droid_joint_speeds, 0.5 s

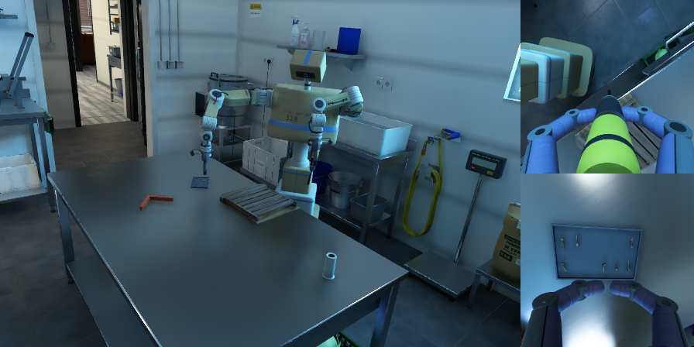R joints 96 53 -126 75 -64 10 -85, 378 -499 57, -8 -4 -100, -95 -30 8, 6, tips 0 -12 130, 0 11 131. L joints 115 0 -118 75 -71 32 -2, 432 107 223, -4 1 -100, 97 25 -4, 24, tips 0 22 130, 0 -18 130. Torso joints 505. Base. Camera 2327 196 894, -91 -17 -37, -22 97 7

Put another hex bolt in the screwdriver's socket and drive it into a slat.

[-0.29, -0.17, 0.07, -0.31, 0.10, 0.03, -0.11, 0.95, 0.000, 0.000, 0.000, 0.000, 0.000, 0.000, -0.19, 0.04, 0.34, 0.18, 0.47, -0.29, 0.26, 0.93, 0.000, 0.000, 0.000, 0.000, 0.000, 0.000, -0.010, 0.000, 0.000, 0.000]
